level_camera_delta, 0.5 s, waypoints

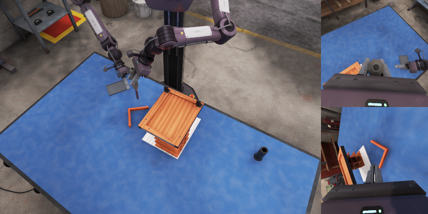R -241 1033 857, 31 68 -66, -38 73 57, 2. L -167 782 693, -56 80 -19, -32 0 95, 29. Base. Camera 1186, -3 83 56, 100 4 0

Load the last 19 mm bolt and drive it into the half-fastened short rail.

R520485465446459538502 L484522540500501500471 B500500500
